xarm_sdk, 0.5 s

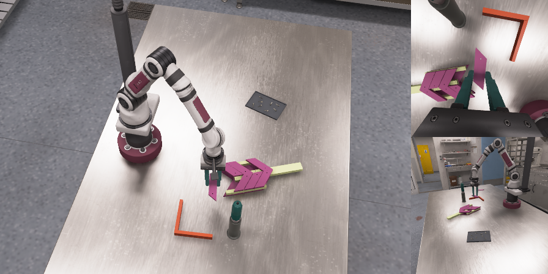R 320 -173 105, 3 -5 -100, -99 -14 -2, 27. Camera 445 -1022 1514, -11 59 -80, 98 19 1
arm.set_servo_cartesian([319.7, -173.0, 104.6, -178.8, -2.8, -81.9])
arm.set_gripper_position(288)

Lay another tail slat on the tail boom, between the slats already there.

arm.set_servo_cartesian([389.1, -78.9, 84.8, -178.3, -5.7, -49.8])
arm.set_gripper_position(236)
